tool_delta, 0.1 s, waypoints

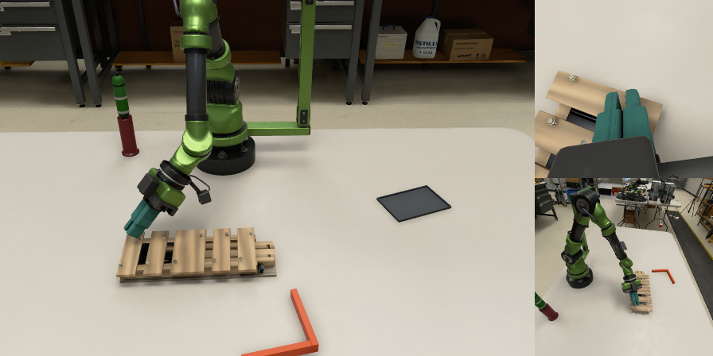R -270 653 785, -60 71 -37, -53 0 85, 6. Camera 723, 0 56 83, 100 0 0

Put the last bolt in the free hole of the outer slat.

R495502505500498500498
